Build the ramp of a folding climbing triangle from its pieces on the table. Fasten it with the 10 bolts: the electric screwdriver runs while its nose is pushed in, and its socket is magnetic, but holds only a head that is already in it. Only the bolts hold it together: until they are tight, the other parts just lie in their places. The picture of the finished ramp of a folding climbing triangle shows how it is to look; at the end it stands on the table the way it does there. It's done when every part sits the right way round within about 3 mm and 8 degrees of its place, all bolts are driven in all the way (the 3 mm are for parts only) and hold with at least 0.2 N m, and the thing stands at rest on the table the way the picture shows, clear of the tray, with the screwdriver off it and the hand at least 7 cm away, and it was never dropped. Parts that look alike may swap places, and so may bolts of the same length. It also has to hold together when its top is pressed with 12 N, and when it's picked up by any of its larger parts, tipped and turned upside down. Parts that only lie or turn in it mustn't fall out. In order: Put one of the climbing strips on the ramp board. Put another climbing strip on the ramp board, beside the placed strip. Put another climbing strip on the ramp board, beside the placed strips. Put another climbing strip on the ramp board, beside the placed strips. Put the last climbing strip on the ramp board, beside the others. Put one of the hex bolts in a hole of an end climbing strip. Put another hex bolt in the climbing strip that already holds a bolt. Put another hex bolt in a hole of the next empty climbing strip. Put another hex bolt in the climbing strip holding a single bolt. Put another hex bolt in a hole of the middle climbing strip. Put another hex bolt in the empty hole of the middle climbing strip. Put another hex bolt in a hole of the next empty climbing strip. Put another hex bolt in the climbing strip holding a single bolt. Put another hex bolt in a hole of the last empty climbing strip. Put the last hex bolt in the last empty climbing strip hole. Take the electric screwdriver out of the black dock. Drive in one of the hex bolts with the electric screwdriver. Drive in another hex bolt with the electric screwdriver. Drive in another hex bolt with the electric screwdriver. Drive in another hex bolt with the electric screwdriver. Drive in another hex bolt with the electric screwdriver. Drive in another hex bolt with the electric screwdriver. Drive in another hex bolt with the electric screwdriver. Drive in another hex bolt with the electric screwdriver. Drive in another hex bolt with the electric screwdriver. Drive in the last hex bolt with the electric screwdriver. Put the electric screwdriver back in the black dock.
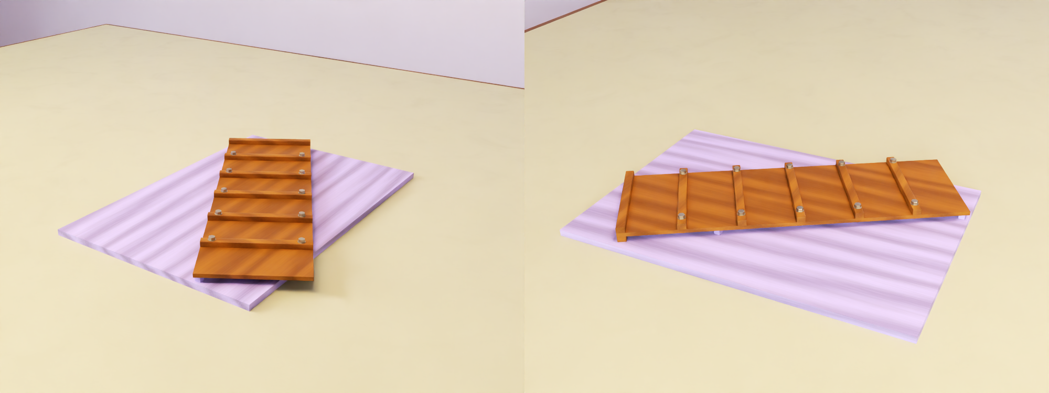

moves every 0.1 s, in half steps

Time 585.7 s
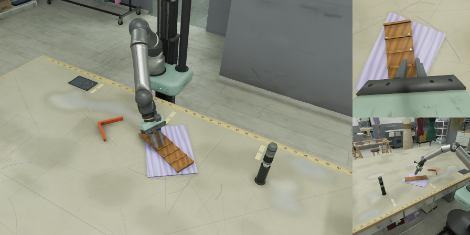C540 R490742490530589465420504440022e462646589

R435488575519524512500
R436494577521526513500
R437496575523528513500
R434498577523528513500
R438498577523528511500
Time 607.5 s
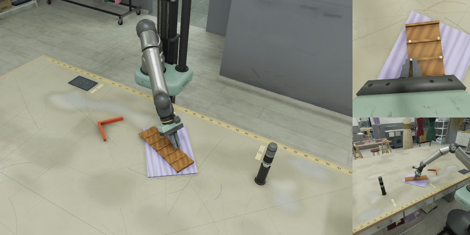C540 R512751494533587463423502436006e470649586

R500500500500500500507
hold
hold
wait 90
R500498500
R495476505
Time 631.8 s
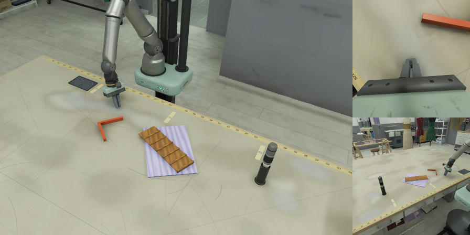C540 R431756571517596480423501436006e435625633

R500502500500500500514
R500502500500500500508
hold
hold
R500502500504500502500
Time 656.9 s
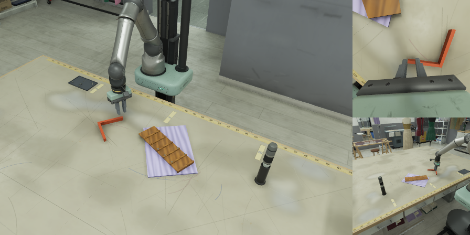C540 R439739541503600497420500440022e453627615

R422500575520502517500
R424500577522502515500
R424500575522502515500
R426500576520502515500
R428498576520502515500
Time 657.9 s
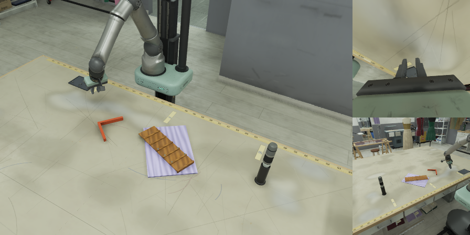C540 R398738583477591535417501444022e449626619

R423498573520502515500
R424498575520502515500
R427498574520502515500
R428496576520502515500
R430498578521502513500
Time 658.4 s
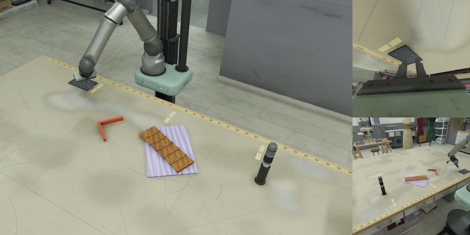C540 R377738604467579552416500446022e444628617

R432500576521502513500
R433504572521502513500
R435514571517502512500
R438522565511502509500
R456532545505500505500
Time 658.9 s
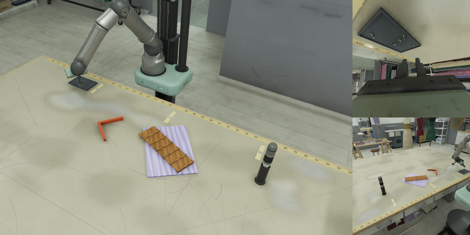C540 R359740624461565565415501448022e435635613

R473538523
R489526507
R498510502
R500502500500500500500
hold
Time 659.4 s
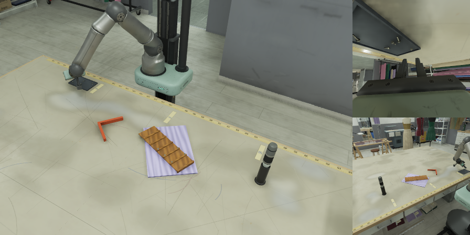C540 R355746627460564565415500448022e431638611

R500500498
hold
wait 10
R500500500500500500489
R500506502500502500500
R498518504500506500500
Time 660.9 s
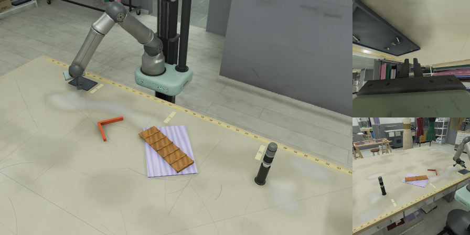C540 R355746627461565565415500448011e431639611

R496524503500506500500
R496524502500504500500
R498520502
R498516500500502500500
R500510500500498500500
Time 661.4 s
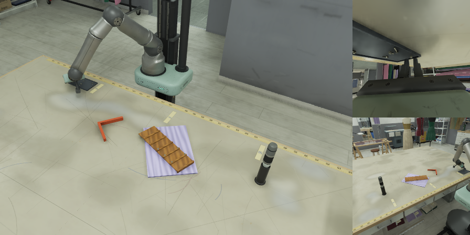C540 R354752627463564567413501451011e428643608

R500504500500494500500
R502500500500492500500
R502500500500490500500
R502502500
R500504500
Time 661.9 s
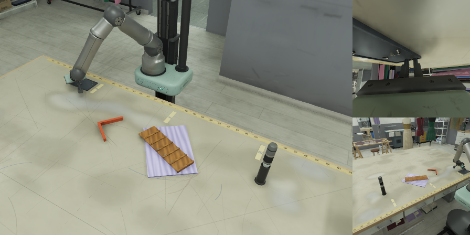C540 R354753627459564564416501446011e429642608

R500508500
R500506500
hold
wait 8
R500504500500498500489
hold
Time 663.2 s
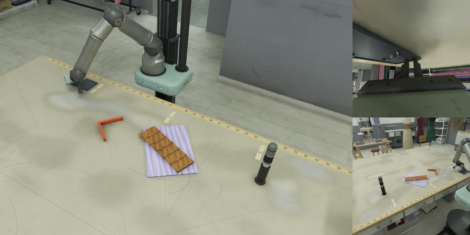C540 R354754627458564564416500445009e429643607

R500504500500500500500
hold
hold
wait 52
R502494500
R504468498
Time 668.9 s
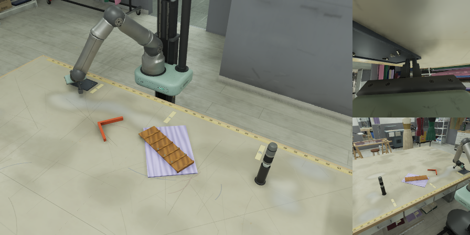C540 R355753627458564564416500445006e429643607

R511442489498500498500
R532434472494500497500
R552442454493500495500
R570458440487498490500
R578478435483498488500
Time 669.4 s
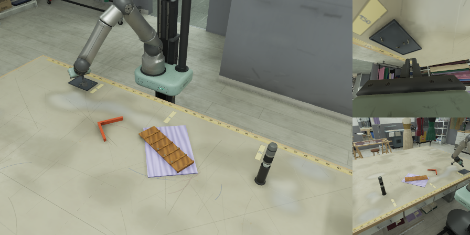C540 R367738616461572558417500444006e440631616

R581490433481498488500
R581500431482498486500
R583502431480498485500
R583502431480498485500
R581500431480498485500
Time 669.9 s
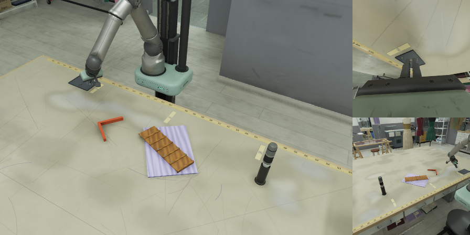C540 R390737597469585543418500442006e449624622

R581500433482498486500
R581498433482498486500
R581498433480498485500
R581500433479498487500
R583502433479498487500
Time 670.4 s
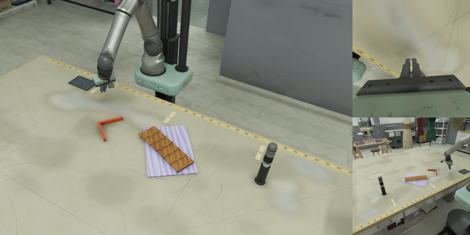C540 R413737579480594526420499441006e455622624

R583500431480498485500
R579498431480498485500
R579498431482498486500
R581500429482498486500
R581502431480498485500
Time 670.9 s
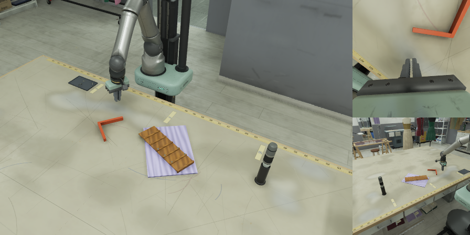C540 R435737560492599508421499439006e458621624

R579502433480498485500
R580500435480496485500
R580500435480496485500
R579502433482498486500
R581502431482498486500
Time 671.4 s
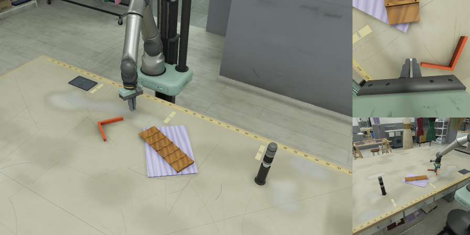C540 R457737542506599490422498438006e459623620

R583502431480498485500
R581502433480498485500
R579502431482498486500
R581500431482498486500
R581500431480498485500
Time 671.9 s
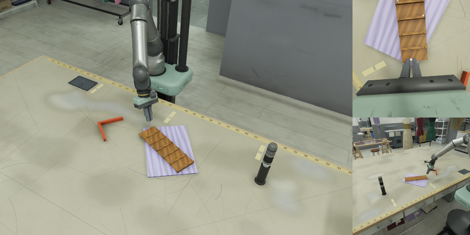C540 R480737523519594473423497437006e460627612

R583502433480498485500
R583506433481498488500
R580512435485498488500
R572522440489498493500
R558534451493500495500
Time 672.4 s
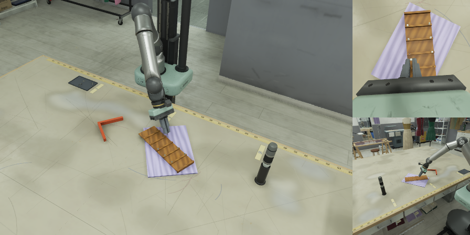C540 R502741506529587461424496436006e463635600

R534542470
R512538487
R500520496
R500506500
hold
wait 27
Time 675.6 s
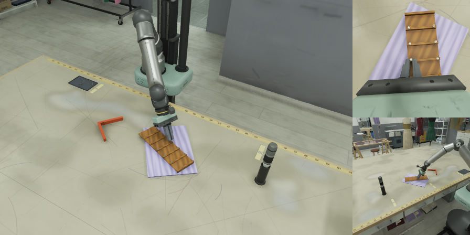C540 R504747503529587460423496436006e465640594

R500504502
R500508502
R498508502
R498508502
hold
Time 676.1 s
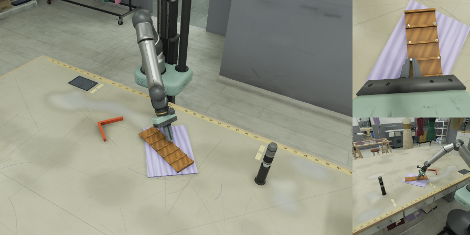C540 R504749503529587460423496436006e465641593

R500506500
R500506500
R498506500
hold
R500502500
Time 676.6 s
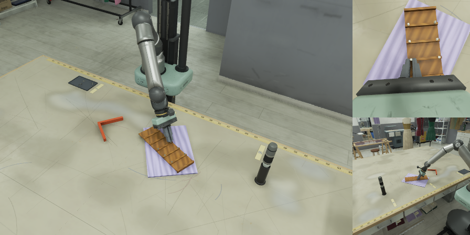C540 R504750503529587460423496436006e465641593

hold
hold
hold
hold
hold
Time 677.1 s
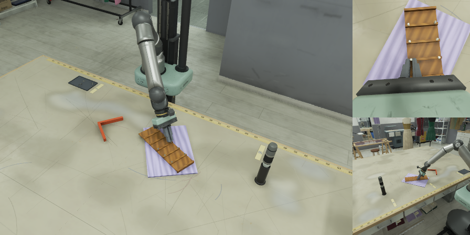C540 R504750503529587460423496436006e465641593

hold
hold
R500502500
R498504498
R498504498
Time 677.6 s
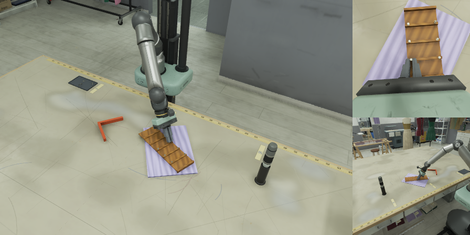C540 R504751503529587460423496436006e465642593

R500504500
hold
R500502500500500500514
R500500500500500500507
hold
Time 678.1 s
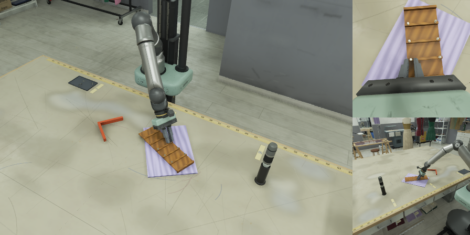C540 R504751503529587460423496436013e465642592

hold
hold
hold
hold
hold
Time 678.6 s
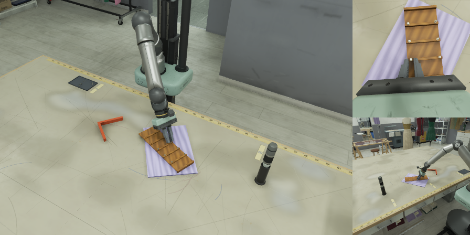C540 R504751503529587460423496436013e465642592

hold
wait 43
R495486505
R487462510500500500509
R468452528504504502500
R445462554507508505500
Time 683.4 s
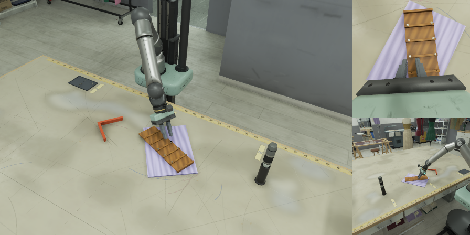C540 R500745506528587460423496437022e464637597

R429474568511516507500
R425484571517522510500
R427492572521524513500
R427496574523526513500
R426498576525528511500
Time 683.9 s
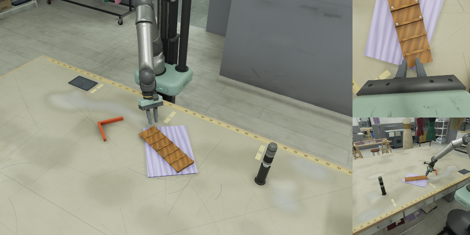C540 R481740526513595470412497453022e466626612

R426500576525528511500
R425500573525528509500
R425498573525528507500
R423498571525528507500
R423496571526528505500
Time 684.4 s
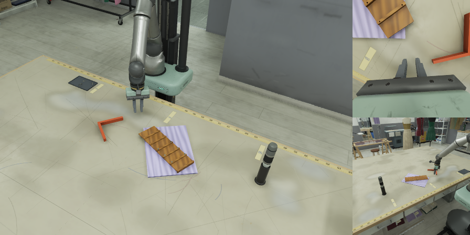C540 R460740546500600491403498477022e467622619

R425498573526526503500e497496510
R425498573526526503500
R427498572526528501500
R425498571526528501500
R425498571524528499500
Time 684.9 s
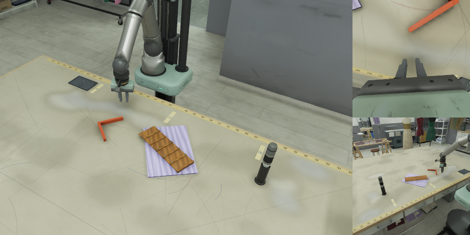C540 R439739566499599515400499503022e464621621

R425496571525528497500
R423498571525526495500
R425498570525526495500
R425498568525528495500
R425498568525528493500
